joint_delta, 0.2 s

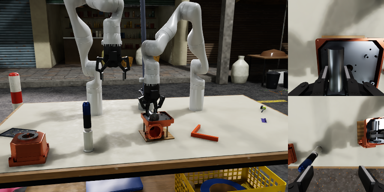R joints -18 26 -49 82 20 81 149, 494 -228 307, 0 0 -100, 0 100 0, 85. L joints 35 41 -16 84 13 57 119, 434 -44 122, 0 0 -100, -11 99 0, 28. Camera 1592 -265 513, -96 15 -25, 16 99 0

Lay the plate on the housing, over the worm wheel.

L501500501499501502499490
